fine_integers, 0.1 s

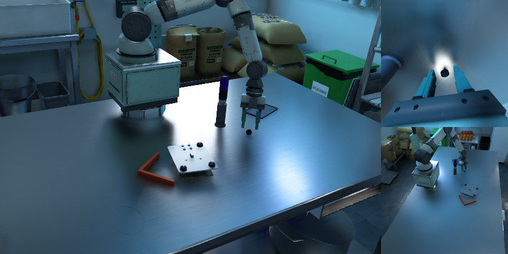R 368 304 34, 20 -16 -97, 64 77 0, 44. Camera 1450 -645 749, -75 47 -46, 50 86 6
36845,30408,3373,9888,27189,-1254,4396

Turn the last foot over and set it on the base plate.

36854,30390,3398,9889,27189,-1249,3796
